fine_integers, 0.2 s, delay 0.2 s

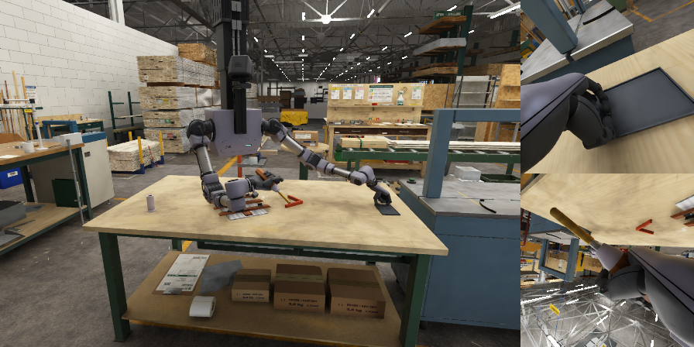R 509 23 1060, 16 79 59, -45 59 -67, 0, tips 35 63 103, 21 37 68, 5 36 68, -11 32 64, -25 29 62. L 460 739 760, 15 -10 -98, -38 -93 4, 1, tips 15 -35 108, 22 -58 109, 5 -43 74, -11 -40 66, -27 -37 60. Base. Camera 1563 -592 1384, -87 42 -26, 44 90 0
50944,2317,106040,-8774,3650,3637,0,3531,6327,10299,2111,3737,6821,500,3583,6825,-1058,3168,6416,-2527,2935,6159,46050,73902,76038,30047,-5854,2586,111,1531,-3452,10841,2188,-5802,10913,500,-4323,7395,-1132,-4029,6616,-2697,-3726,5961,0,0,0

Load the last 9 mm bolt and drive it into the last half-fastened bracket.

50977,2337,106115,-8827,3672,3634,0,3393,6507,10228,1911,4638,5721,900,4583,5826,-858,4368,5219,-2428,4040,4566,46124,73914,75794,30044,-5855,2596,109,1544,-3473,10889,2218,-5814,10923,500,-4324,7406,-1136,-4028,6627,-2702,-3734,6002,-1,1,0
